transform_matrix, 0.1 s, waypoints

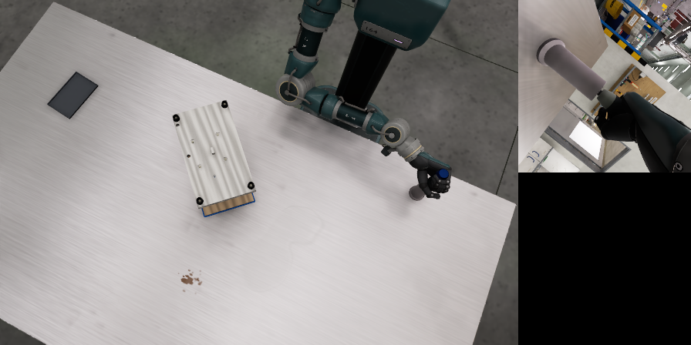R 398 341 150, 87 49 -9, -50 86 -15, 0, tips 35 65 102, 20 39 66, 5 37 66, -10 34 62, -22 33 57. Base. Camera 879 28 1310, -28 -13 -95, -45 89 1
matrix: -0.002 -0.495 0.869 0.398 -0.171 0.856 0.488 0.341 -0.985 -0.148 -0.087 0.150; gripper: 0.000; thumb: 0.035 0.065 0.102; index: 0.020 0.039 0.066; middle: 0.005 0.037 0.066; ring: -0.010 0.034 0.062; little: -0.022 0.033 0.057
base: 0.000 0.000 0.000

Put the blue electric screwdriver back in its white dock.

matrix: -0.014 -0.489 0.872 0.397 -0.166 0.861 0.480 0.341 -0.986 -0.138 -0.093 0.146; thumb: 0.035 0.065 0.101; index: 0.021 0.045 0.057; middle: 0.005 0.046 0.061; ring: -0.011 0.043 0.057; little: -0.022 0.039 0.049
